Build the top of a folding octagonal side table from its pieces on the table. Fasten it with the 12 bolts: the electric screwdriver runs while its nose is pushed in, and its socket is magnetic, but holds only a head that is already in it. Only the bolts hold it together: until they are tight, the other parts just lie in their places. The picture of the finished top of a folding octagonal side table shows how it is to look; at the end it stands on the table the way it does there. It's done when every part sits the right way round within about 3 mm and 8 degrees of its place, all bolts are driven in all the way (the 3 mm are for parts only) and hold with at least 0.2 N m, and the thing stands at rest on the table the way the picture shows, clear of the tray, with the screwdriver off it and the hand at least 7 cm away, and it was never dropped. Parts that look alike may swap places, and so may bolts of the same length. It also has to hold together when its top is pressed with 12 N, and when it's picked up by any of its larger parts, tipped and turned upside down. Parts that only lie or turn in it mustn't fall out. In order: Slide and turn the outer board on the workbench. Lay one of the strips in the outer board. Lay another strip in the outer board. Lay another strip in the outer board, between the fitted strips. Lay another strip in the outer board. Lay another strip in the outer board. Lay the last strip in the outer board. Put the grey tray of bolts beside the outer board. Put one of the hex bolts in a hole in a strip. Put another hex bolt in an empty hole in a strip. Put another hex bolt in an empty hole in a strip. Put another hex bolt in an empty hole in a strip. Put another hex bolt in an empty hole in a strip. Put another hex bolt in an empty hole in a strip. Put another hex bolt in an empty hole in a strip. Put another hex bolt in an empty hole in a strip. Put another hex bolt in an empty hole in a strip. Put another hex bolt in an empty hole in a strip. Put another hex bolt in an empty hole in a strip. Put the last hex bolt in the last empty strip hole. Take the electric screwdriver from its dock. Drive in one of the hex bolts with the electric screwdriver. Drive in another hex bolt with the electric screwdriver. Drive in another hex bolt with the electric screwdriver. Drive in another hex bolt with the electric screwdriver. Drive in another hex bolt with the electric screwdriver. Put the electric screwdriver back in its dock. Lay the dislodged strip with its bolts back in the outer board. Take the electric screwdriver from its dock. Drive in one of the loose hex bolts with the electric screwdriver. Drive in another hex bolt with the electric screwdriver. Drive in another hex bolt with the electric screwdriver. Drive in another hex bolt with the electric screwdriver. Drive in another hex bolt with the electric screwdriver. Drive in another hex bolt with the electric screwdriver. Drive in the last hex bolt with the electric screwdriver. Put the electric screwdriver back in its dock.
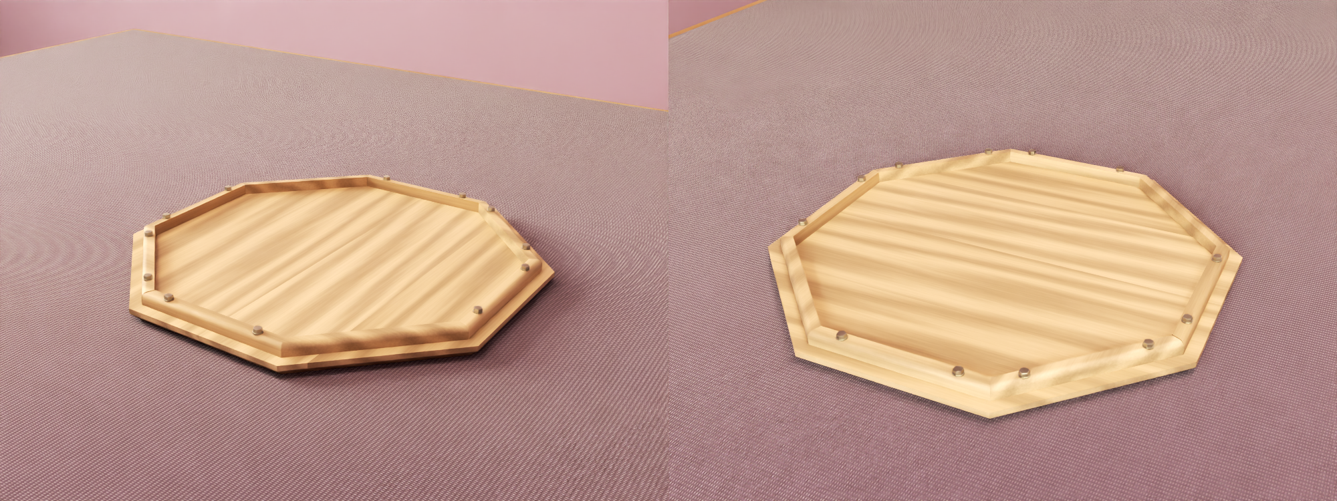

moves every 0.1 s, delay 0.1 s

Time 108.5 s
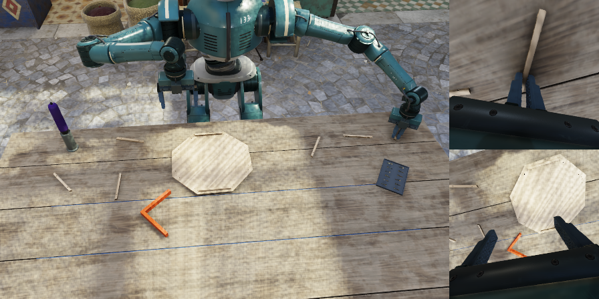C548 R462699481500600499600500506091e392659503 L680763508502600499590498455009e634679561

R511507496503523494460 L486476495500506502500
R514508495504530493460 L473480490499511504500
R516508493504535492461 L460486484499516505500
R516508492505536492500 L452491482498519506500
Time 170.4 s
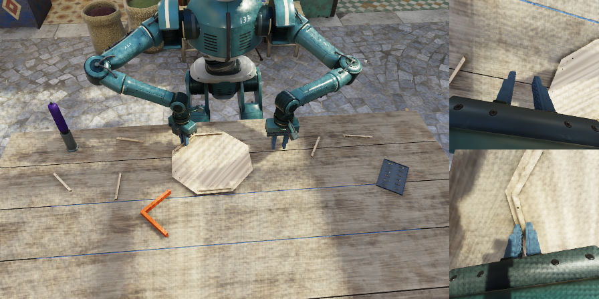C548 R460762497500600500579500439007e390679506 L551740472499600500400499492030e611685516

R499497500
hold
hold
hold
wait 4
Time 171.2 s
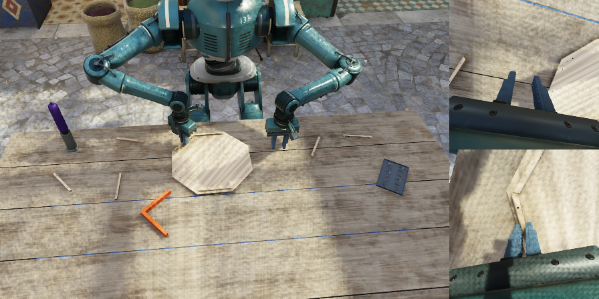C548 R460761497500600500579500439007e389679506 L551740472499600500400499492030e611685516

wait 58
R499500500
R498501500500501500500
R497502500
hold
R500501500
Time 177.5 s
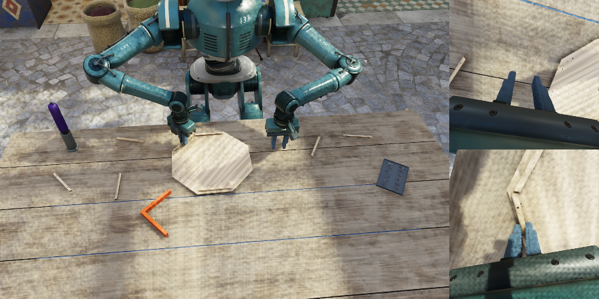C548 R459762497500600500578500438007e389679507 L551740472499600500400499492030e611685516

R501501499
R501501499
hold
R501501500
hold
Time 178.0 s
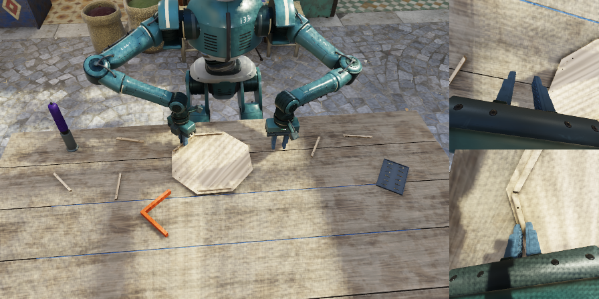C548 R460762496500600500578500438007e389679507 L551740472499600500400499492030e611685516

R500502500
R500502500
R500503500
R500504500
hold
R500503500
